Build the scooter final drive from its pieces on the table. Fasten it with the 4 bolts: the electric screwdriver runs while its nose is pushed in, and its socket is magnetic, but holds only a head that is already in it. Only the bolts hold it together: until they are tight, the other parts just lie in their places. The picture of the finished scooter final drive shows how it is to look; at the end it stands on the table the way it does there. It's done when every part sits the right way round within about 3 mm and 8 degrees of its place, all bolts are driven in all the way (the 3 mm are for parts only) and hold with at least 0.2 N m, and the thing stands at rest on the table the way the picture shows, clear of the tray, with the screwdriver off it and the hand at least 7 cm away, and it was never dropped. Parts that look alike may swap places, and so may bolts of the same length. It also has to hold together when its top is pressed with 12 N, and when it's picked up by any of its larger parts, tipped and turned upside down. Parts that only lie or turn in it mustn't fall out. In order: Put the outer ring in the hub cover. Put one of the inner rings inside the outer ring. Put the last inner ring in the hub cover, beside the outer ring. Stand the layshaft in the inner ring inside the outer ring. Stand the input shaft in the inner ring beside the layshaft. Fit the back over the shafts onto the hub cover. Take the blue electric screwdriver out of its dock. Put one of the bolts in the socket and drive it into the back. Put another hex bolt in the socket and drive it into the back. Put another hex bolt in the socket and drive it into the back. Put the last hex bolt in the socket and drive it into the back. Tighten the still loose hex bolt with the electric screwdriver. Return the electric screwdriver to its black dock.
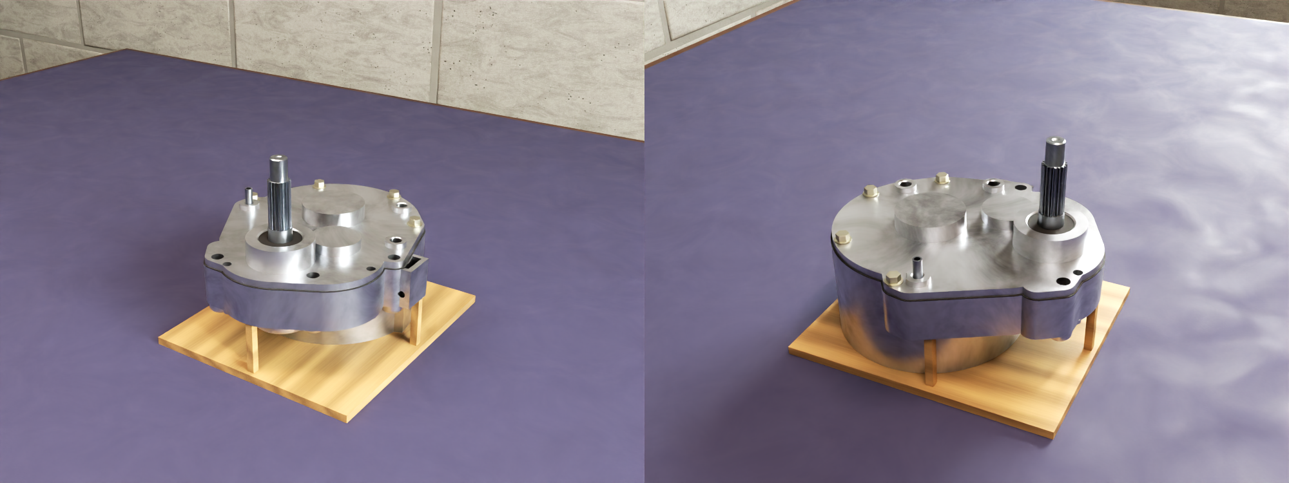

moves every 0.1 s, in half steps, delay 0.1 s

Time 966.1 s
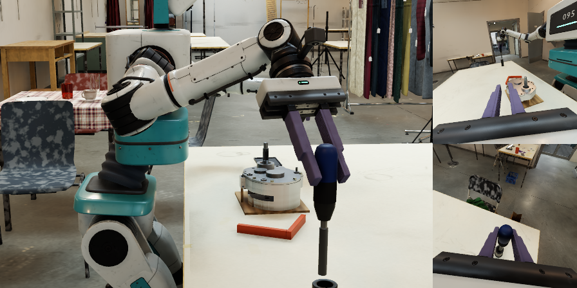C512 R541562470522570432405500470034e460545533 L562579707488521403401500512020e497564790

hold
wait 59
R500502502
R502506502
R502514502
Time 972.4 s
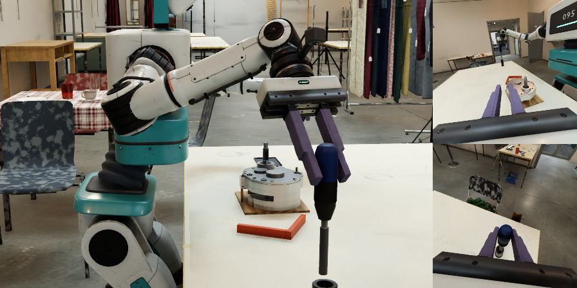C512 R541562470522570432405500470034e460545533 L562579707488521403401500512020e497564790

R502520502
R500526502500502500500
R500532502
R500540502
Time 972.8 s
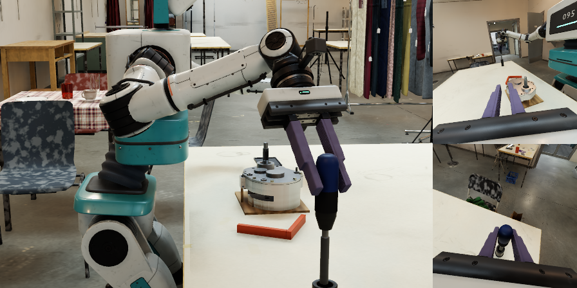C512 R542568471521570432404500470034e459547533 L562579707488521403401500512020e497564790

R500548502
R502554502
R502554502
R502548502
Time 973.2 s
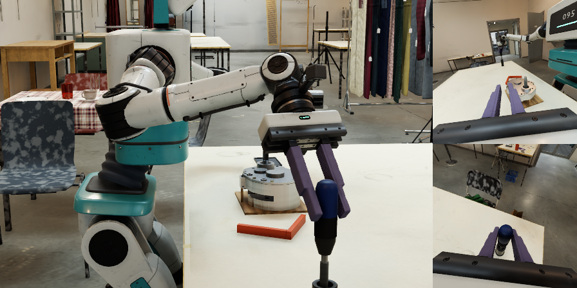C512 R542578471521570432404500470034e457548534 L562579707488521403401500512020e497564790

R500540502
R498532502
R500524500e494492499
R500516500
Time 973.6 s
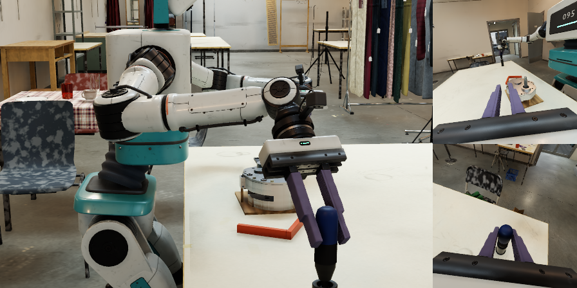C512 R542588471521570432404500471034e455548534 L562579707488521403401500512020e497564790

R500508502
R500506502
R500506502
hold
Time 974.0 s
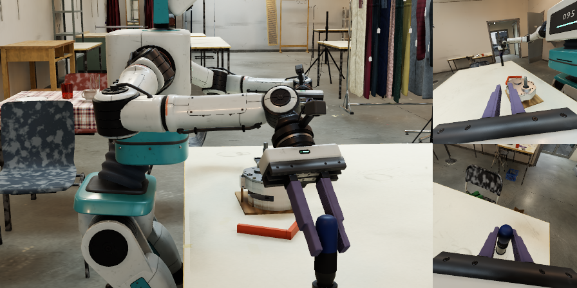C512 R542590471521570431404500470034e455547534 L562579707488521403401500512020e497564790

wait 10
R500500504502500500506
hold
R500502504502500500514
hold
R500502504502500500505
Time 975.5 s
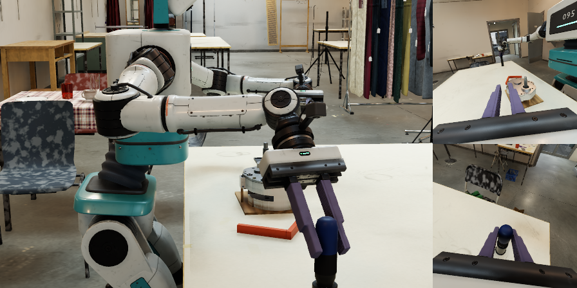C512 R542591471521570431404500470042e455547534 L562579707488521403401500512020e497564790

R500500500
hold
hold
R500500500500500500511
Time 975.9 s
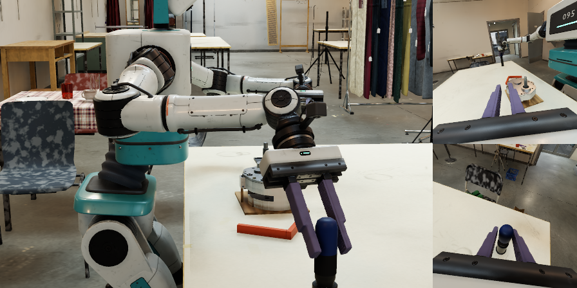C512 R542591471521570432404500470039e455547534 L562579707488521403401500512020e497564790

hold
hold
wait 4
R498498502
R498496504
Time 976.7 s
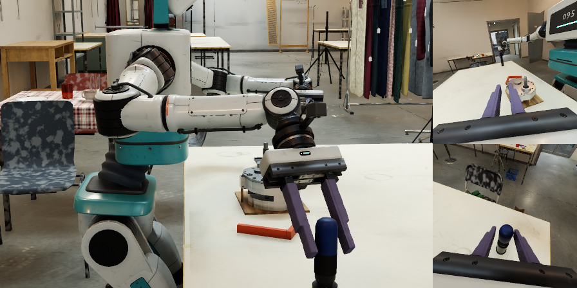C512 R542591471521570432404500470050e455547534 L562579707488521403401500512020e497564790

R497490510
R496482518
R491472527
R486462537
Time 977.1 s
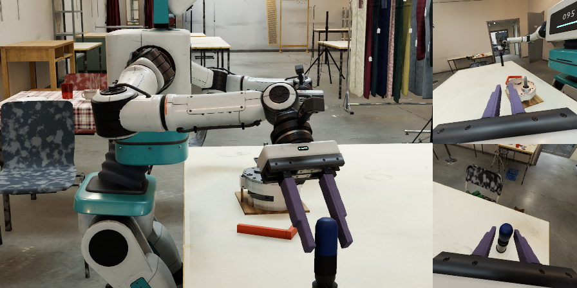C512 R541588473521570432404500470050e454548534 L562579707488521403401500512020e497564790

R486460539
R489462533
R494472526
R494482518
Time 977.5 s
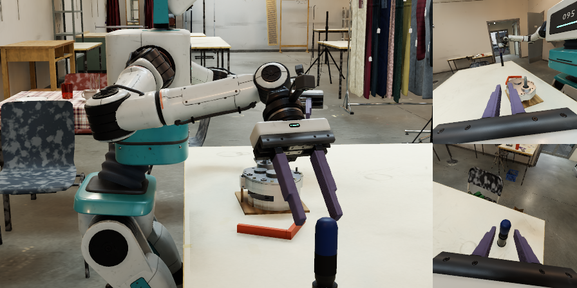C512 R539580481521570432405500470050e452549534 L562579707488521403401500512020e497564790

R497492508
R500498502
hold
R500500500
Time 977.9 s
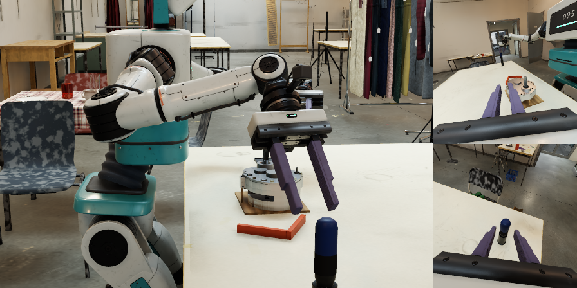C512 R538577484521570432404500470050e452549534 L562579707488521403401500512020e497564790

hold
hold
hold
hold
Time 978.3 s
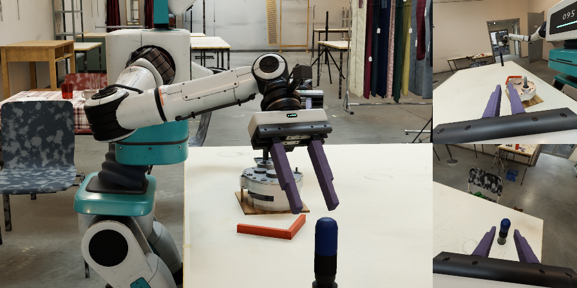C512 R538577483521570432404500470050e452549534 L562579707488521403401500512020e497564790

hold
hold
hold
hold
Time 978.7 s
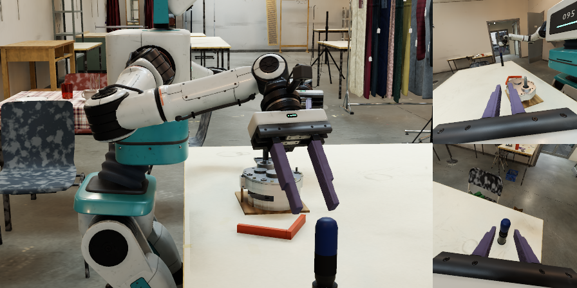C512 R538577483521570432404500470050e452549534 L562579707488521403401500512020e497564790

done
